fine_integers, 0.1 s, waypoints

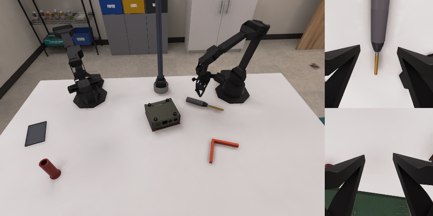R 300 -349 186, 24 12 -96, -44 90 1, 40. L 165 242 102, 4 10 -99, -89 45 0, 53. Camera 974 6 810, -70 0 -71, 2 100 -2
29970,-34920,18582,-6431,28075,953,4017,16501,24165,10192,-15963,26023,896,5349

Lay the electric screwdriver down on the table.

30001,-34822,18605,-6416,28094,1025,4016,16489,24195,10465,-15948,26134,929,5348
